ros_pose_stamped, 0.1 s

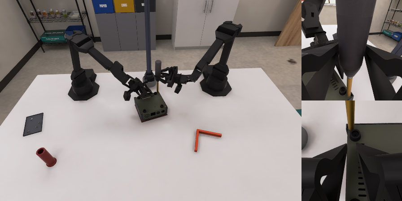R 199 2 92, -25 64 -73, 93 36 0, 14. L 183 48 214, -35 -93 -11, -94 35 2, 35. Camera 974 6 810, -70 0 -71, 2 100 -2
right_pose: {position: {x: 0.1986, y: 0.0023, z: 0.0916}, orientation: {x: -0.524, y: -0.767, z: -0.209, w: 0.306}}
right_gripper: {position: 0.0143}
left_pose: {position: {x: 0.1827, y: 0.0482, z: 0.2143}, orientation: {x: 0.429, y: -0.608, z: 0.376, w: 0.552}}
left_gripper: {position: 0.0346}

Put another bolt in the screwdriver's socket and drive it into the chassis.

right_pose: {position: {x: 0.1985, y: 0.0023, z: 0.0914}, orientation: {x: -0.524, y: -0.767, z: -0.209, w: 0.307}}
left_pose: {position: {x: 0.1827, y: 0.0483, z: 0.2144}, orientation: {x: 0.429, y: -0.607, z: 0.377, w: 0.552}}
left_gripper: {position: 0.0246}
